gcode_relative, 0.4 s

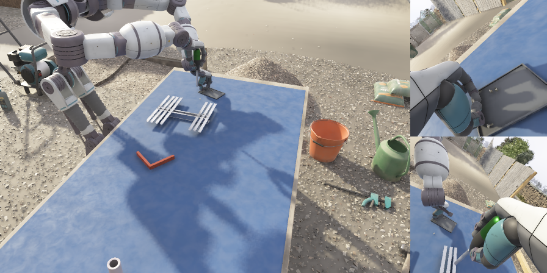R 744 -22 329, 9 18 -98, 33 92 20, 21, tips 21 36 153, 34 77 155, 9 76 154. L 678 328 3, 1 3 -100, -33 -94 -3, 0, tips 24 -50 132, 29 -66 134, 9 -55 83. Base. Camera 1232 -1426 968, -24 77 -59, 95 31 2

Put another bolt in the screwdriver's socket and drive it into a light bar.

T1 G91 G1 X0.0 Y0.0 Z0.0 A0.0 B0.0 C0.0 S5.4
T2 G91 G1 X-0.1 Y0.1 Z6.3 A0.0 B0.0 C0.0 S0.2
